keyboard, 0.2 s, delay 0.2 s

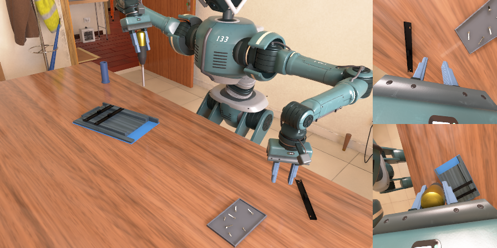R -166 338 1183, 23 94 -25, -73 0 -68, 37. L 289 570 684, -1 100 0, -99 -1 15, 36. Base. Camera 647, 1 50 87, 100 -2 0

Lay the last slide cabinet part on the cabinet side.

R> x37 L> d28 f2 s5 q2
